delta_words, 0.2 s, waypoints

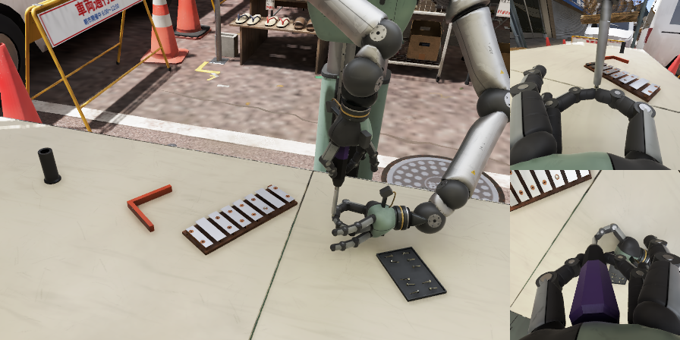R 197 591 891, -6 99 12, 89 0 46, 21, tips 0 -21 144, 23 77 145, 0 18 145, -23 78 145. L 192 733 891, -100 0 -1, -1 -1 100, 0, tips 0 8 128, 23 -78 145, 0 -5 131, -23 -77 145. Base. Camera 808, 0 56 83, 100 -1 0

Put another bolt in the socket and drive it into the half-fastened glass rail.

R right 1 up 3 cw 2 close 15t500524489i500500500m500464480r500500500 L right 0t500497498i500499500m500504498r500499500 B500500500
